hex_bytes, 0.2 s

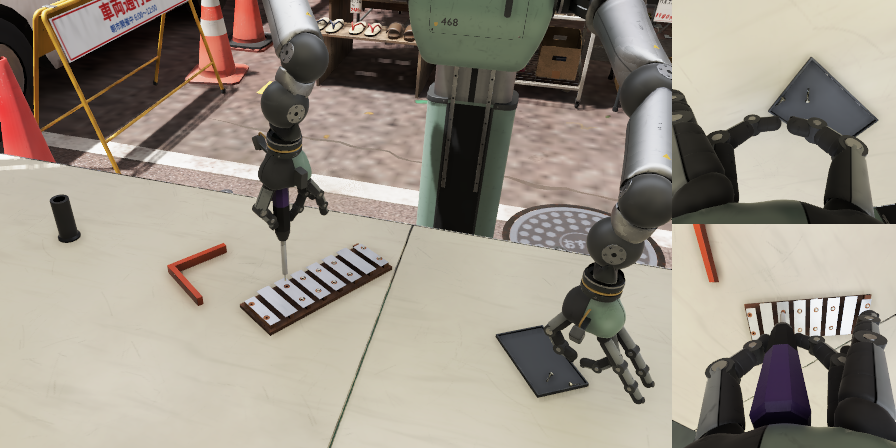R -92 628 961, -6 99 10, 76 -2 64, 21, tips 0 -21 144, 23 87 142, 0 17 145, -23 78 145. L 400 757 729, -3 100 -5, -75 1 66, 5, tips 0 12 129, 23 -103 129, 0 -11 131, -23 -102 129. Base. Camera 808, 0 56 83, 100 -1 0

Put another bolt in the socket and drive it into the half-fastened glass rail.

7F78018487FD7FF7F7F368008008008008008008008008008008008007FD7FC801800800800F47800800800800800800800800800800800800800800800
